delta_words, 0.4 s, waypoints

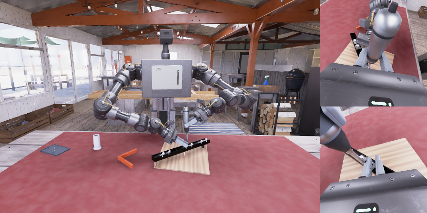R 145 453 925, 86 47 -20, -23 1 -97, 11. L 151 345 966, -85 52 -6, -2 9 100, 35. Base. Camera 527, 0 24 97, 100 0 0

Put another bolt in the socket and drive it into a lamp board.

R left 1 down 5 tipleft 1 L left 2 down 3 away 1 tipaway 0 close 35 B500500500
